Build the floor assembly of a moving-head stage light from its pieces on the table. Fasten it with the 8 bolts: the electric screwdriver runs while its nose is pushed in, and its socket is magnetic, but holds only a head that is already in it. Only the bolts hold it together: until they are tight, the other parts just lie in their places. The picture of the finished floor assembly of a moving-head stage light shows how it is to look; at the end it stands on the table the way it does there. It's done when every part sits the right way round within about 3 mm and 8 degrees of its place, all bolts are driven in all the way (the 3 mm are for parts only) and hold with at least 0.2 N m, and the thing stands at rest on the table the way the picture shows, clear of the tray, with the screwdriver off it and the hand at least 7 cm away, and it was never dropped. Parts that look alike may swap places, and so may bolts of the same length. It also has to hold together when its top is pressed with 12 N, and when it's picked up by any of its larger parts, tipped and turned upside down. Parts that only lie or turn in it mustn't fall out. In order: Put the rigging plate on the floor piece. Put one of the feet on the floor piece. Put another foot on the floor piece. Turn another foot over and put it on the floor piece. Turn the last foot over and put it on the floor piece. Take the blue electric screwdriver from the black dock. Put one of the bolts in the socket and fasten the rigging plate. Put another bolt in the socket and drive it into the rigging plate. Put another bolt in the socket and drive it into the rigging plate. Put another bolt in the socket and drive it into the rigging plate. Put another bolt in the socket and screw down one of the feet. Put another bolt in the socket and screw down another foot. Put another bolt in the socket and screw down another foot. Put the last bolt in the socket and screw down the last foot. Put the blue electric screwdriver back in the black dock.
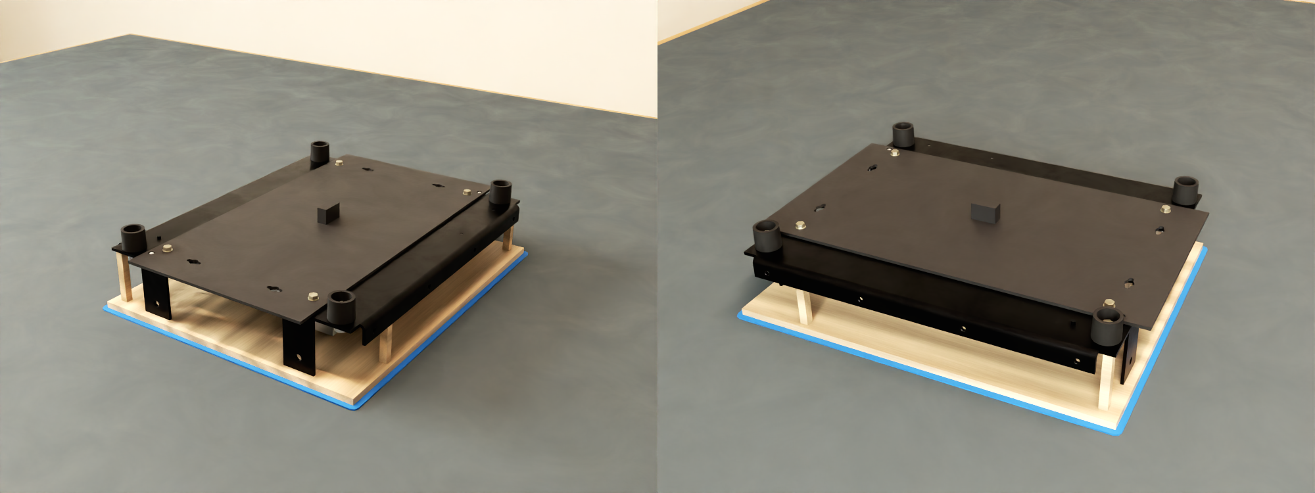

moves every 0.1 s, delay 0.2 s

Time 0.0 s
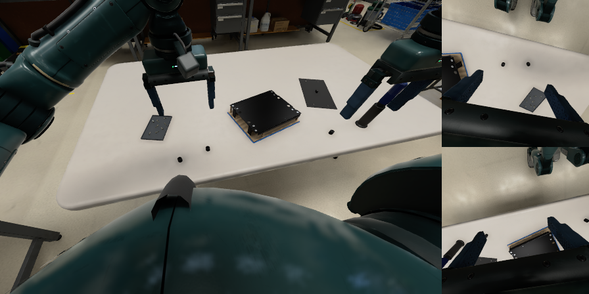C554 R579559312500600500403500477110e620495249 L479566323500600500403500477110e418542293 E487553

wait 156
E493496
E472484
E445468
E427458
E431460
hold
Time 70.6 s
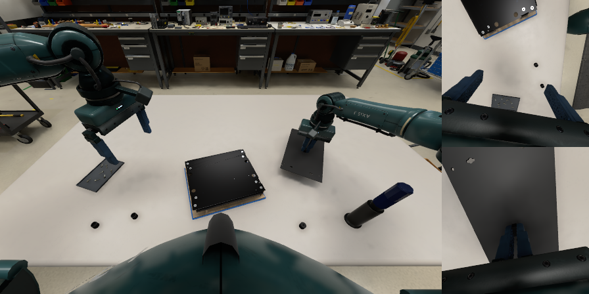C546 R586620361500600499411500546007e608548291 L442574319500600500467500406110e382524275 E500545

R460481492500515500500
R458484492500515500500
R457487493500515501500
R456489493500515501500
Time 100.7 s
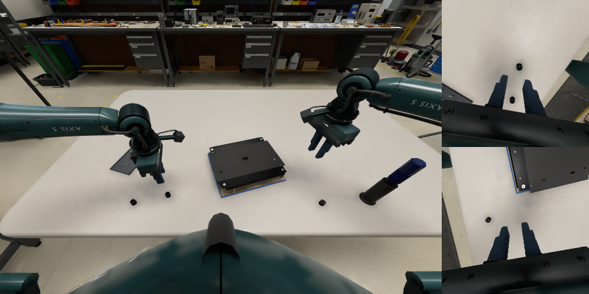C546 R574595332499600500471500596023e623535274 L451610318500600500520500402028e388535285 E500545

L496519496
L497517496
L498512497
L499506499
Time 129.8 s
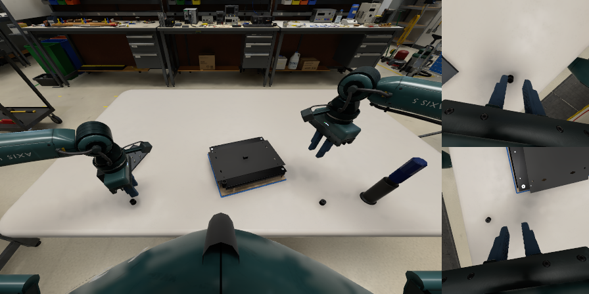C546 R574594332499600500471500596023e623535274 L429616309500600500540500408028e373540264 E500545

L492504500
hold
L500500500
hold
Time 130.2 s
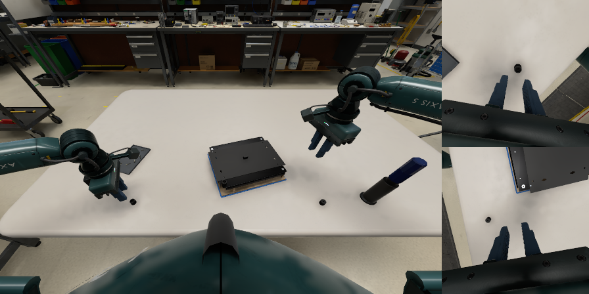C546 R574594332499600500472500596023e623535274 L421619308500600500537500407028e371541258 E500545

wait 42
L501501500
L502504500
L503509500
L504514500
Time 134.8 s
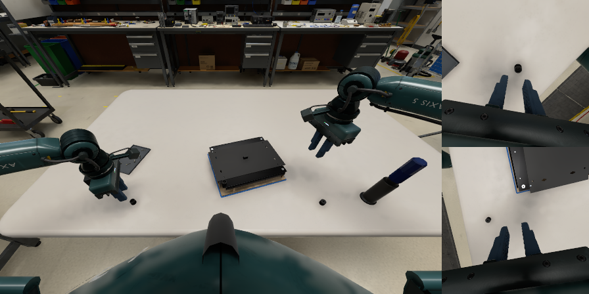C546 R574594332499600500471500596023e623535274 L422619308500600500537500407028e371541258 E500545

L504518500
L504520500
L503518500
L502514500
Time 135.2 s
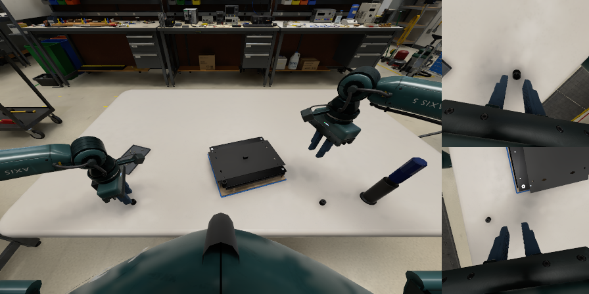C546 R574594332499600500471500596023e623535274 L423626308500600500537500407028e372543261 E500545

L500509500
L500505500
L500503500
hold
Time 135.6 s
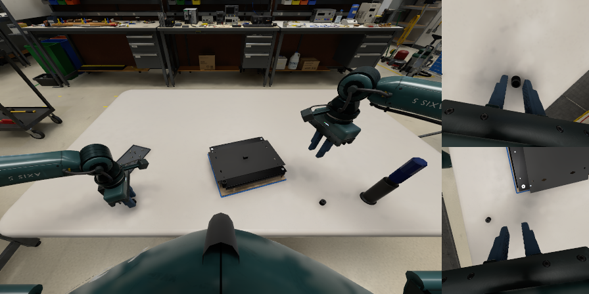C546 R574594332499600500471500596023e623535274 L424631308500600500537500407028e373545263 E500545

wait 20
L500500500500500500472
hold
hold
hold
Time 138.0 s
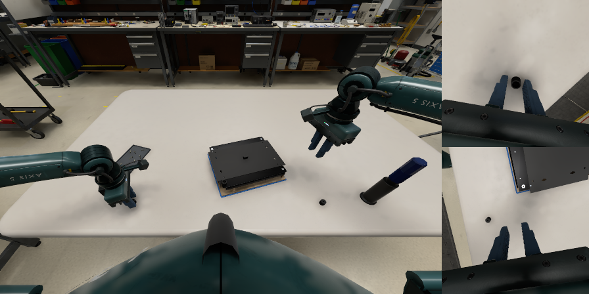C546 R574594332499600500471500596023e623535274 L424632308500600500537500407027e373545263 E500545

hold
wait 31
L500497500500501500500
L500492500
R500499500 L498483504500504500500
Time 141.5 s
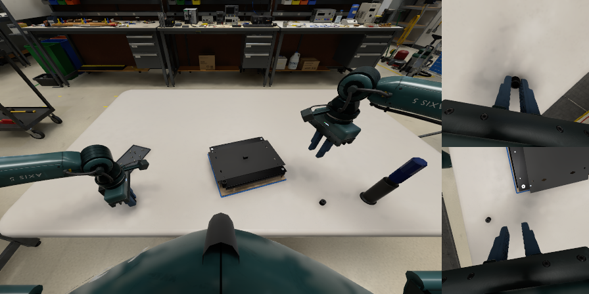C546 R574594332499600500471500596023e623535274 L424632308500600500537500407016e373545263 E500545

L495475508500508500500
R500499500 L490468515500514500500
L484464523499519501500
R499499500 L479466531499522501500
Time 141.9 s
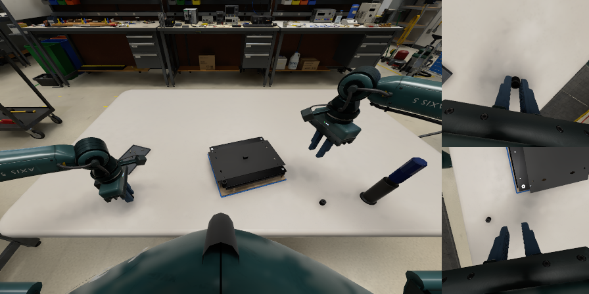C546 R574594332499600500471500596023e623534274 L423625310500600501531500405016e372543262 E500545

L475471536500523500500e504488508
L472476539500524500500
L470480541500525500500
L470486542500524500500
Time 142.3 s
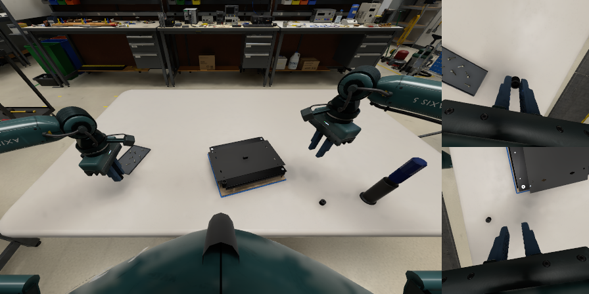C546 R574594332499600500472500596023e623535274 L414611322500600500501500400016e373539263 E500545

L469490543501523501500
L472495538501519501500
L476499534501515501500
L482503525500509501500
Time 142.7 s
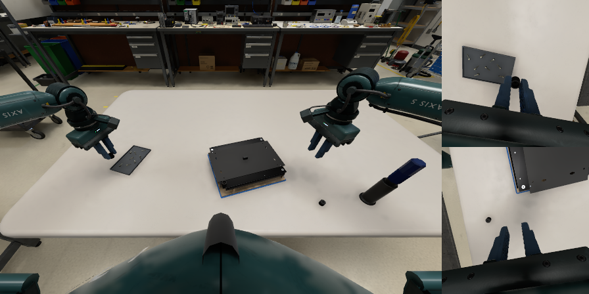C546 R574594332499600500471500596023e623535274 L401605340500600500466500406016e377538270 E500545

L489504516500505500500
L495503508
L498501503
hold
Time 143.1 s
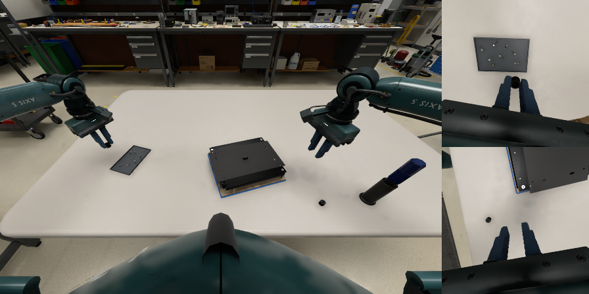C546 R574594332499600500471500596023e623535274 L393605351500600500452500412016e382538278 E500545

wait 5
B500499500
B500497500
B501493500
B501489500
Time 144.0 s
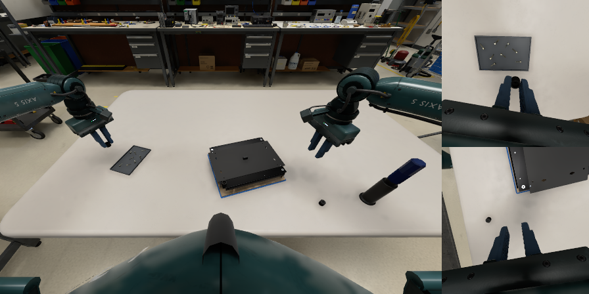C546 R574594332499600500472500596023e623535274 L393606352500600500452500412016e382539278 E500545

B501486500
B502483500
B502480500
B502477500
